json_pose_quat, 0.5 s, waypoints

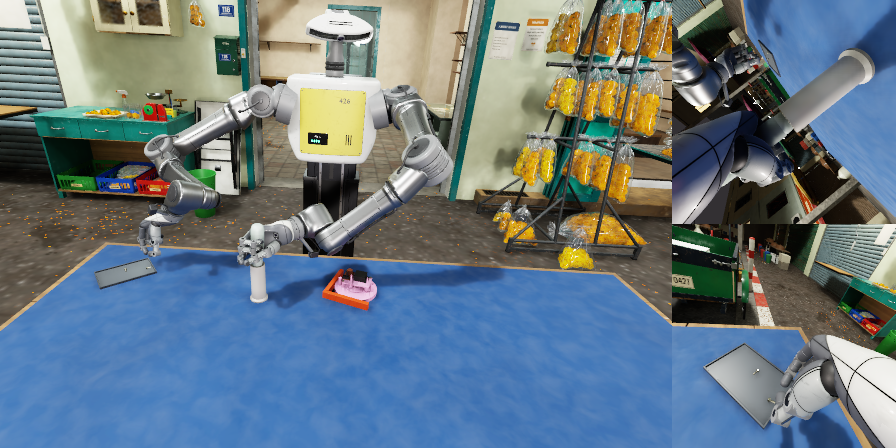R 452 -522 48, 28 -14 -95, -55 -83 -4, 0, tips 18 39 122, 19 64 124, 7 47 80, -11 44 71. L 629 -174 154, 97 -25 -6, 26 96 12, 0, tips 19 -52 133, 17 -66 134, 7 -44 81, -10 -40 77. Base. Camera 1391 39 628, -90 -1 -43, -3 100 5
{"right": {"position": [0.452, -0.522, 0.048], "rotation": [0.027, 0.944, -0.288, 0.158], "gripper": 0.000, "thumb": [0.018, 0.039, 0.122], "index": [0.019, 0.064, 0.124], "middle": [0.007, 0.047, 0.080], "ring": [-0.011, 0.044, 0.071]}, "left": {"position": [0.629, -0.174, 0.154], "rotation": [0.684, 0.137, 0.715, -0.045], "gripper": 0.000, "thumb": [0.019, -0.052, 0.133], "index": [0.017, -0.066, 0.134], "middle": [0.007, -0.044, 0.081], "ring": [-0.010, -0.040, 0.077]}, "base": [0.000, 0.000, 0.000]}

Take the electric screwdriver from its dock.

{"right": {"index": [0.019, 0.063, 0.124]}, "left": {"position": [0.631, -0.174, 0.191], "rotation": [0.683, 0.140, 0.715, -0.047], "thumb": [0.019, -0.053, 0.132], "index": [0.017, -0.065, 0.133], "middle": [0.006, -0.045, 0.077], "ring": [-0.010, -0.042, 0.070]}}
